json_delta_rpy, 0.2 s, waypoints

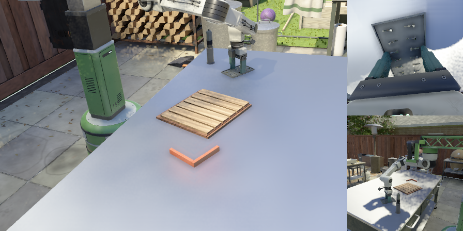R 681 191 783, 0 0 -100, 84 -54 0, 73. Base. Camera 1254 -1514 1559, -44 75 -50, 89 45 -10

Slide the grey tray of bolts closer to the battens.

{"arm": {"position": {"x": 1.3, "y": -43.0, "z": 2.6}, "rotation": {"roll": 0.0, "pitch": 0.0, "yaw": 11.5}, "grip": 0.86}}
